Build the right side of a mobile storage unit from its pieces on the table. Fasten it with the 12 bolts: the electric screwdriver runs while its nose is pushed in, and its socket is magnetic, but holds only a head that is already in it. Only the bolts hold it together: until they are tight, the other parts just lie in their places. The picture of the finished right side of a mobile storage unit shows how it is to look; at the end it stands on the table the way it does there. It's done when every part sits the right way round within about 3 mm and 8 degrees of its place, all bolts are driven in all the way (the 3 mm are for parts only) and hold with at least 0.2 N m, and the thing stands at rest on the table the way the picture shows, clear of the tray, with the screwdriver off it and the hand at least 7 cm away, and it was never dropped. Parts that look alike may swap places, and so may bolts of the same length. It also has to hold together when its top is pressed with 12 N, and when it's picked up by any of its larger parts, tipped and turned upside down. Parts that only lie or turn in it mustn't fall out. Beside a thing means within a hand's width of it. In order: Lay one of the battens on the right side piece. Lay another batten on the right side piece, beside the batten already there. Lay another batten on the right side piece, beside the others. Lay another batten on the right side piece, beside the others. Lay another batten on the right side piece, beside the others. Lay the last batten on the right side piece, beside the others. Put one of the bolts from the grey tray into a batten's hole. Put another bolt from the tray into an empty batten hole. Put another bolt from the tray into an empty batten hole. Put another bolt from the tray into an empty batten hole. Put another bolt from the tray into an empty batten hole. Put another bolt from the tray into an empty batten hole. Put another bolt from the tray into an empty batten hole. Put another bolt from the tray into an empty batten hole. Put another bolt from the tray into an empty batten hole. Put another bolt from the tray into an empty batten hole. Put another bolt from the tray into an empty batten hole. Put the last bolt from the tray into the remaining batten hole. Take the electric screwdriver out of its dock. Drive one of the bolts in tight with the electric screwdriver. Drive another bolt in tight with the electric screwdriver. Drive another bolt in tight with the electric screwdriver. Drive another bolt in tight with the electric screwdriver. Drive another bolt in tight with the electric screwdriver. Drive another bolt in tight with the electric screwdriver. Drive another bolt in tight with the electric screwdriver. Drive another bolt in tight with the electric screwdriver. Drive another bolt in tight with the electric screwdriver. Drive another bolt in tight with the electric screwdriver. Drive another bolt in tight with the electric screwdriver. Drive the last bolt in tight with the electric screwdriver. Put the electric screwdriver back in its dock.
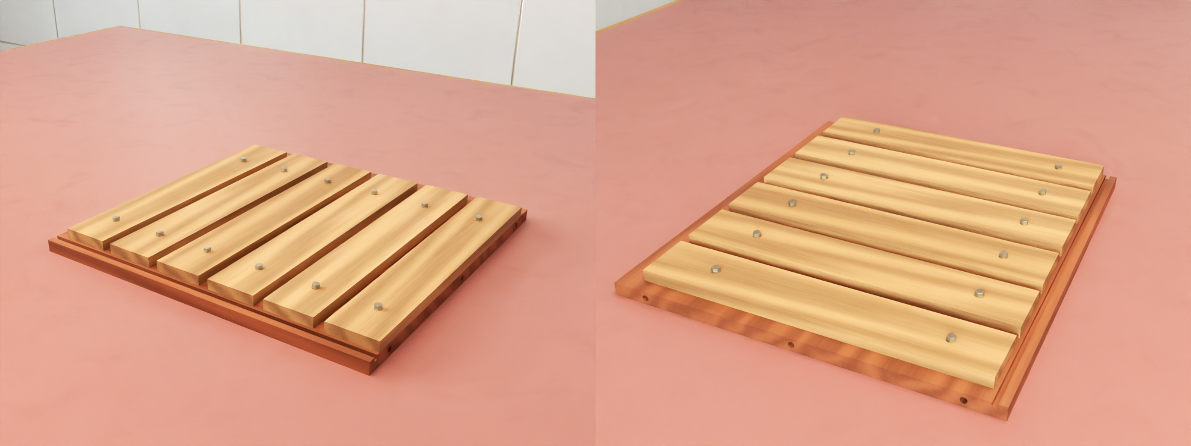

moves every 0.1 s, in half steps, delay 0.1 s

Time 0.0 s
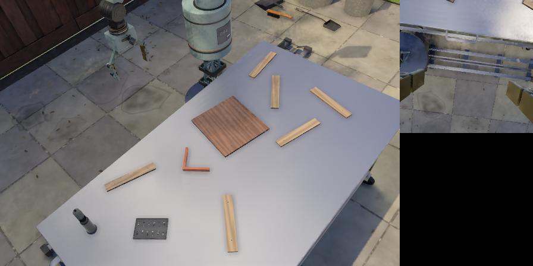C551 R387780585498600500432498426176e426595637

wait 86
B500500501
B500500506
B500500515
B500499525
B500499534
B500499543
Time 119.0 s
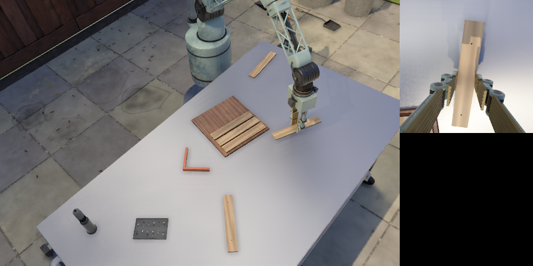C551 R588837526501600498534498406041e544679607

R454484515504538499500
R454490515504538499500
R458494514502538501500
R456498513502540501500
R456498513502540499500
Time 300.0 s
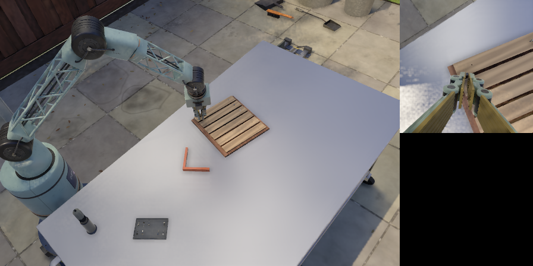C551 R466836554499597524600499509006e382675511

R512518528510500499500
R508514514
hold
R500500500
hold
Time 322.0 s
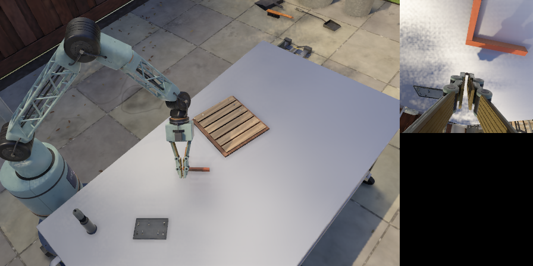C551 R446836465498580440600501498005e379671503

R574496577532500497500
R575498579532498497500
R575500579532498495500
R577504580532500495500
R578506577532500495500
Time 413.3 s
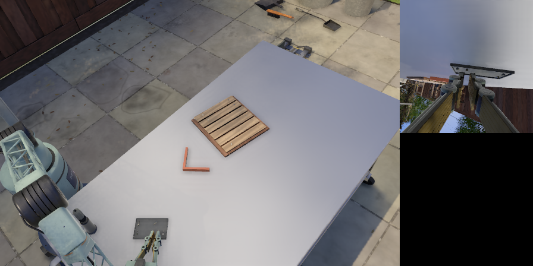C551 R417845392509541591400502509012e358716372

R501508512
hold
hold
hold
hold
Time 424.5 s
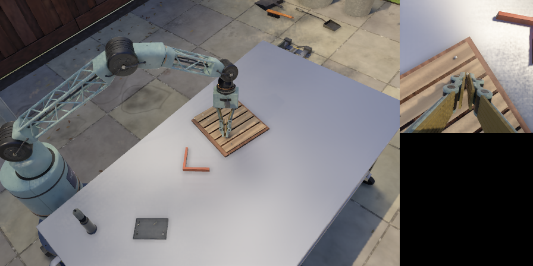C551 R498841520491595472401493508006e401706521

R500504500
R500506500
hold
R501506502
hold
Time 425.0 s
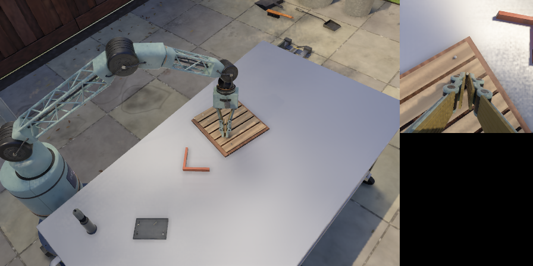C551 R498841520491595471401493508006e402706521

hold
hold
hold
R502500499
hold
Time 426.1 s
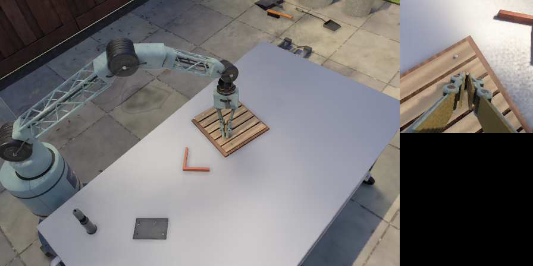C551 R498842520491595472401493508006e402707521

hold
hold
hold
hold
R494492493
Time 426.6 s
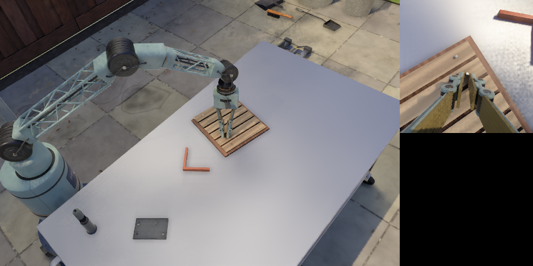C551 R498842520491595472401493508012e402707521

R486478481502500501500
R474470462508500500500
R458474441515500500500
R441482425518500499510
R433490419523498500500
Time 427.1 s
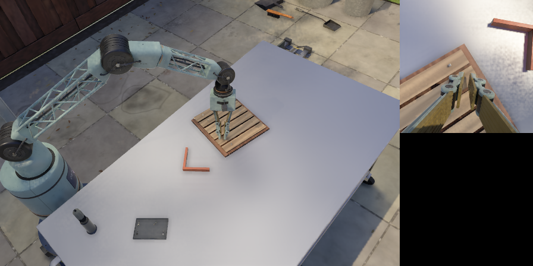C551 R493838513491597476401493508012e398697515

R430492414525498501500
R432496409527500501500
R434498407527500501500
R437500410528498502500
R437500412528498502500
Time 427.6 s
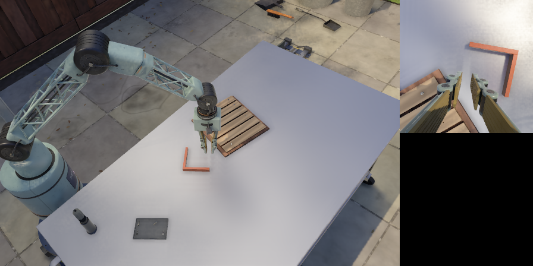C551 R476837491494600496400494505022e386677492

R439498411530500502500
R439498409530500502500
R443500410530498502500
R439502411530498502500
R437502412530498502500
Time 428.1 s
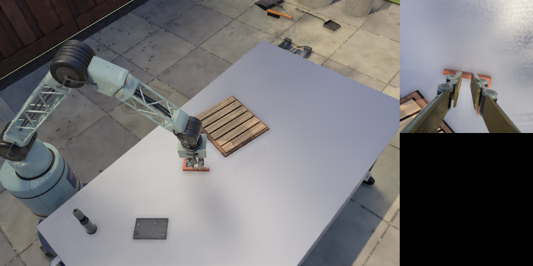C551 R460838469495598521400494502022e378670467

R433504411532498501500
R430502410532498501500
R432502409529498500500
R434500407530498502500
R434502409530498502500
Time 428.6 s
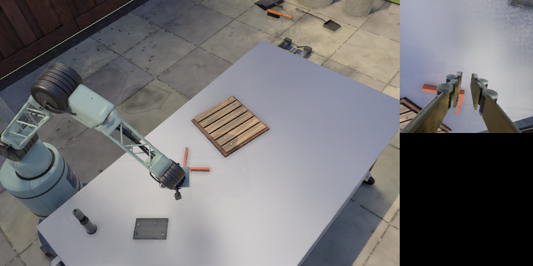C551 R442838447496589545400496499022e372671440

R435504410530496502500
R433506413529496500500
R433508413529496500500
R433510413530496502500
R437508412528498502500
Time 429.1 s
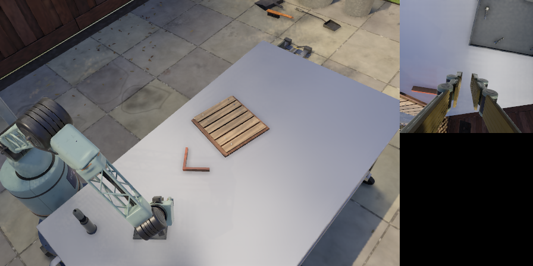C551 R425839425496575566400498496022e366680412

R437508412528498502500
R435506412527496501500
R435508410525496501500
R435504410523496502500
R440504415523496502500
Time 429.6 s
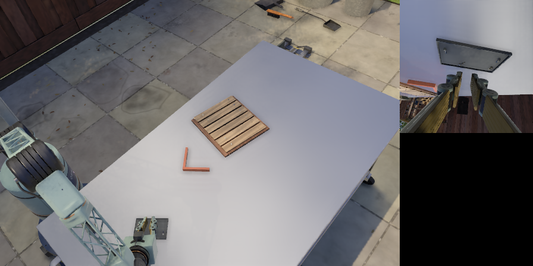C551 R409840403496557582400501494022e359696386

R446506426521496500500
R453512439517496501500
R465518452513498502500
R479522469509498502500
R490512486
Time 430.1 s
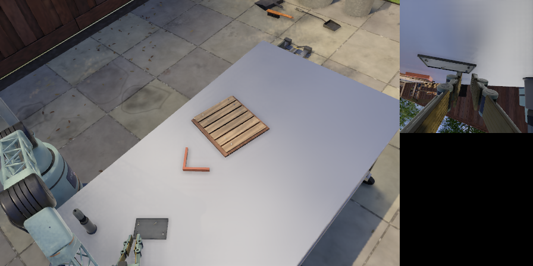C551 R396842385495543590400502494022e351711369

R498504499501498502500
hold
hold
hold
hold
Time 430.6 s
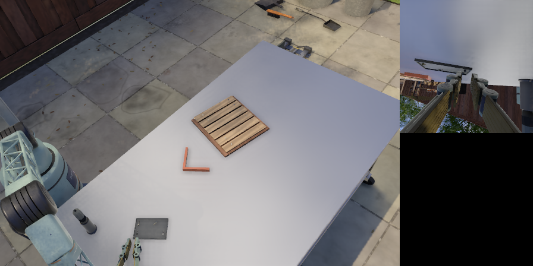C551 R394844384494541591400502493022e351715367

hold
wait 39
R500500506500498500488
R501502518500496500500
R501504531500494500500
R502506537500494500500
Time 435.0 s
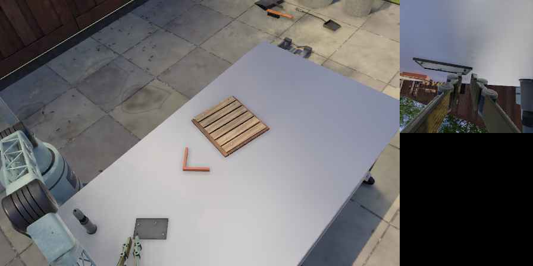C551 R394844386492541591400502491012e352714368

R503506539500494500500
R502506537500494500500
R501506533500494500500
R500508523500496500500
R501508512
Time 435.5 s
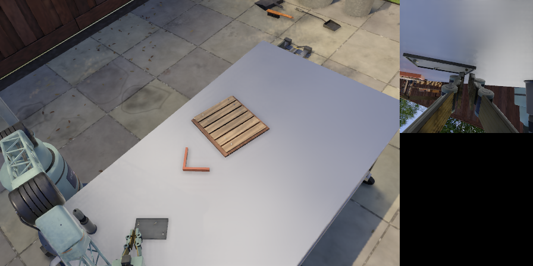C551 R395846396488541590401502486010e357713372

R499506504500498500500
R501504502
R504502501
hold
R504500499
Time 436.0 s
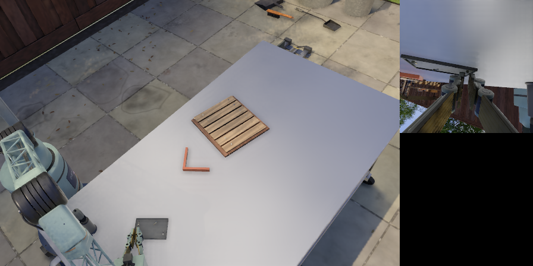C551 R395847397487541590401502485010e358714373

R504500499
hold
hold
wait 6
R499500502
hold
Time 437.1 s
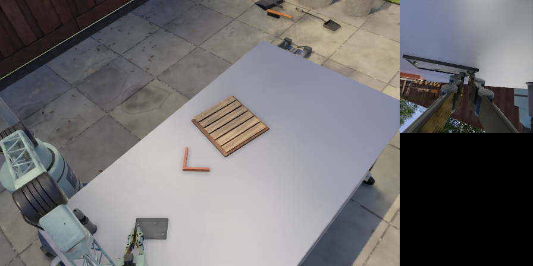C551 R396847397487541590401502485010e358714373

R500502500
hold
R502504499
R500504500
R500504500
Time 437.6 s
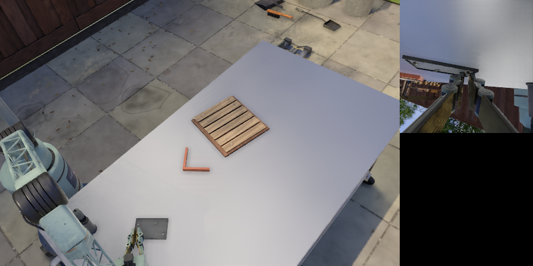C551 R396847397487541590401502485010e359714373

R500504500
R500504500498500501490
hold
hold
hold
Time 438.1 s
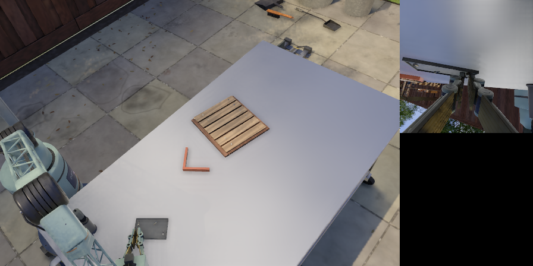C551 R396848397487542590401502485006e359714373

hold
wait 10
R501486502
R502464506498500501500
R515452525491500498500
R534454553485500498500
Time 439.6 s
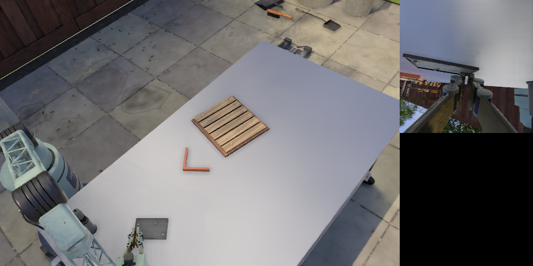C551 R396845397487542590401501485006e358712374

R552468579481500499500
R561480591477500498500
R566490591476502496500
R566496591474502497500
R563498590472504496500
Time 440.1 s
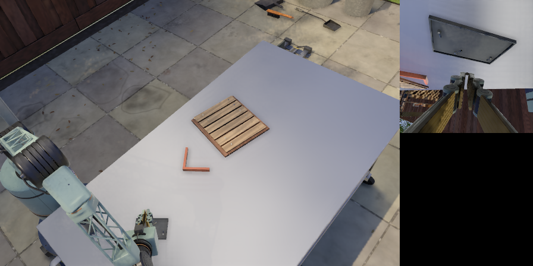C551 R409838415487557581401500484006e363693394

R560496593472502496500
R559492591469502494500
R564494592470504496500
R562496594469504494500
R561500595469502494500
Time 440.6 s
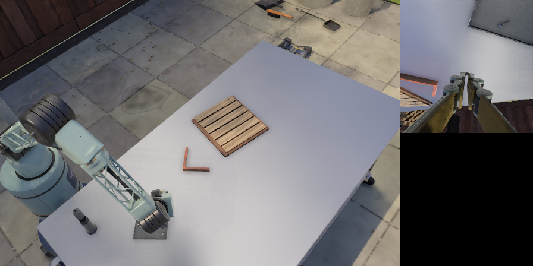C551 R425837438489575565401498486006e369677421

R558498594469502494500
R562496593467502495500
R564494592469502494500
R566496591469502494500
R565498590469502494500
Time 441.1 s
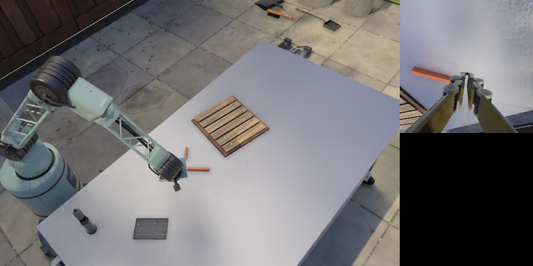C551 R441836461492590542401497487006e372667450

R564500592469502494500
R562500593469502494500
R560500593469502494500
R559500591469500494500
R562502593469500494500
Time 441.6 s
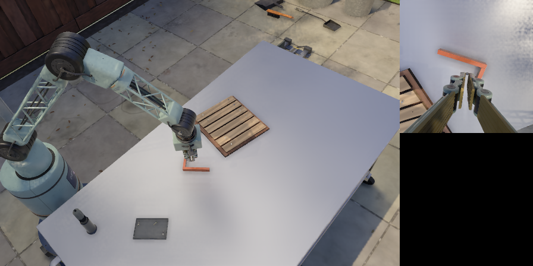C551 R457835484495598517401497489006e376666477

R563502590471500494500
R566502591471502494500
R565502590472502496500
R564506592474500495500
R558506587476500495500
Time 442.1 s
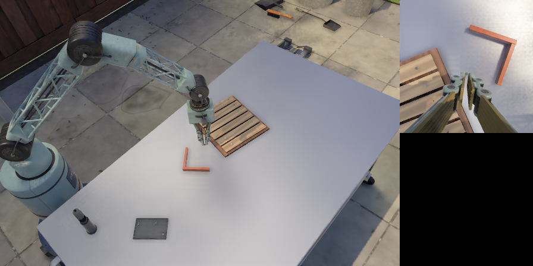C551 R474835507497600492400497491006e383674503

R552508579477500494500
R544508566480500495500
R539512555484500496500
R531514541489500497500
R522520527
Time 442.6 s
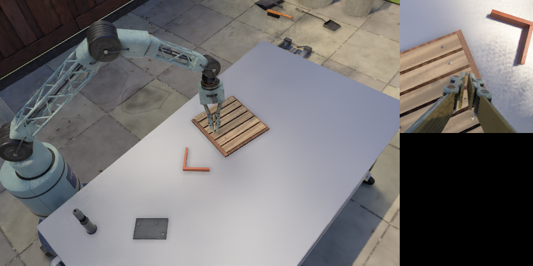C551 R487835526499596474400497492006e390689523

R512518513498498499500
R505510505
R500502500
hold
hold
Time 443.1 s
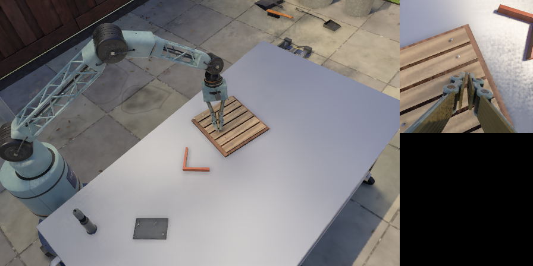C551 R490838530500596470400498492006e392694527

hold
hold
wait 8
R502504501499500498500
R502508501501500496500
R502510501500500494500
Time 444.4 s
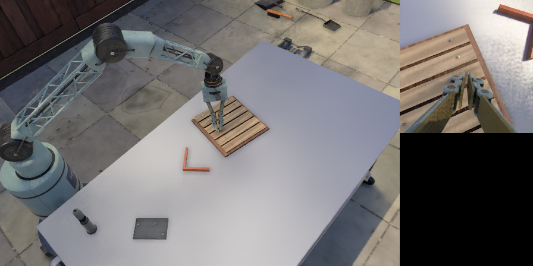C551 R490838530500596471400498492006e392694527

R501508502
R501506502
R501506502
R501506502
R501506502
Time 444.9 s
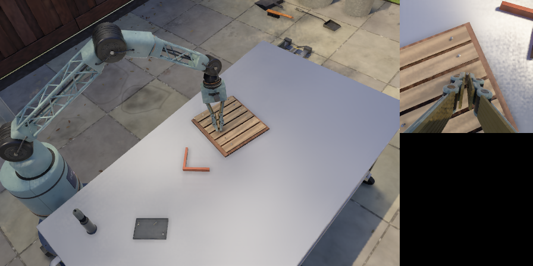C551 R490841531503596471400501492006e392694528

R502506501
R502504501
R502506501
hold
hold
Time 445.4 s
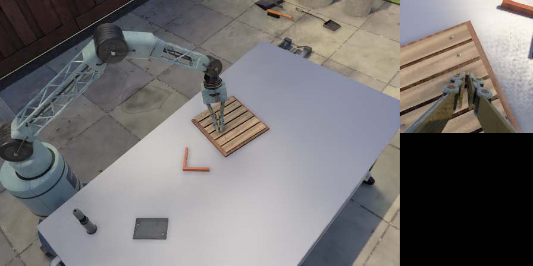C551 R491842531503596471400500492006e393695528

hold
hold
hold
hold
hold
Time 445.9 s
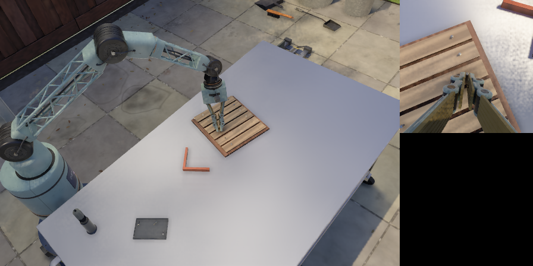C551 R491842531503596471400501492006e392695528

hold
hold
hold
hold
hold
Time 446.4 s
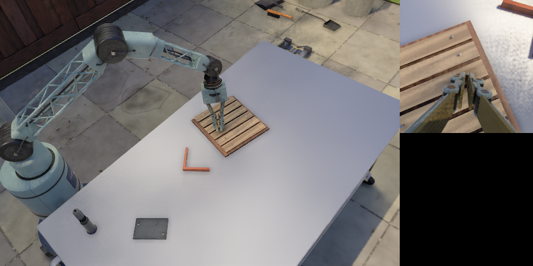C551 R491842531503596471400501492006e392695528

hold
hold
hold
hold
hold
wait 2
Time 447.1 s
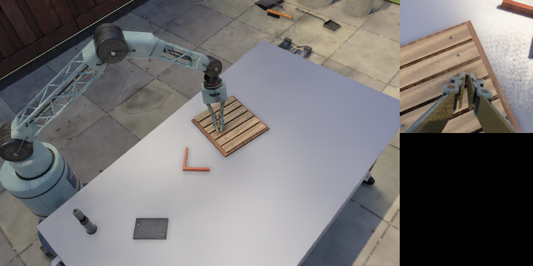C551 R491842531503596471400501492006e392695528

hold
hold
hold
hold
hold
hold
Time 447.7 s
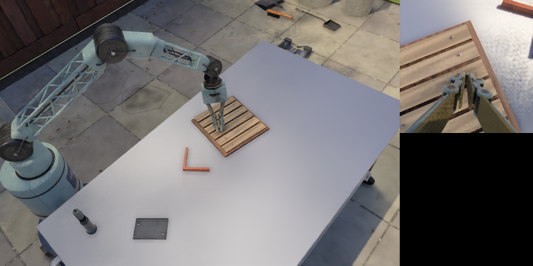C551 R491842531503596471400501492006e392695528

hold
hold
hold
hold
hold
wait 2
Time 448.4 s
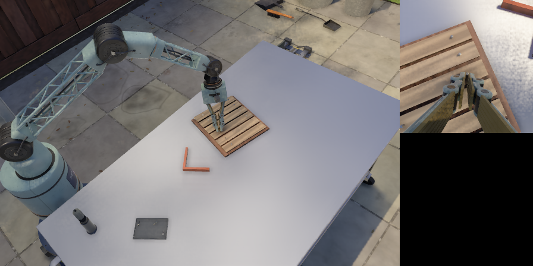C551 R491842531503596471400501492006e392695528

hold
hold
hold
hold
hold
hold
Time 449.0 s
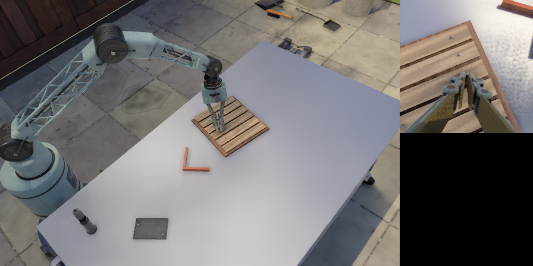C551 R491842531503596471400501492006e392695528

hold
hold
hold
hold
hold
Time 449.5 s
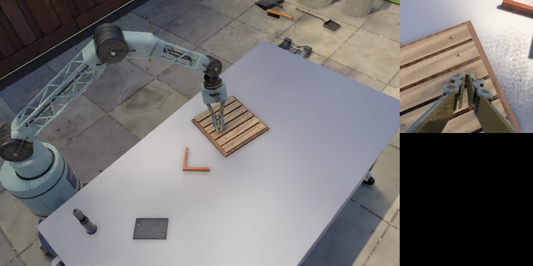C551 R491842531503596471400501492006e392695528

hold
hold
hold
hold
hold
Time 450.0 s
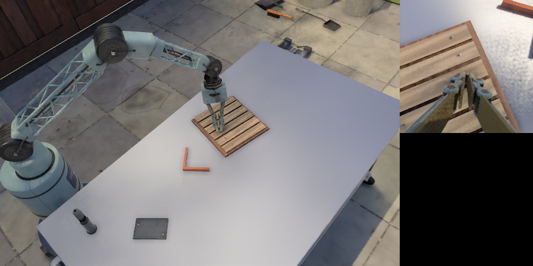C551 R491842531503596471400501492006e392695528

hold
hold
hold
hold
hold
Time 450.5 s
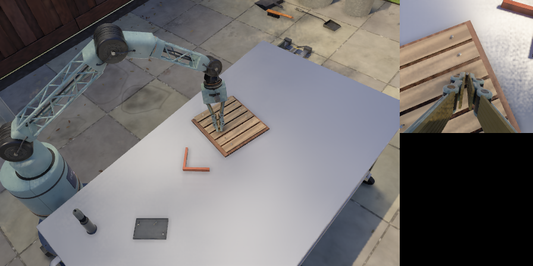C551 R491842531503596471400501492006e392695528

hold
R500500500500500500514
R500500500500500500506
hold
hold
R496496495502500499500
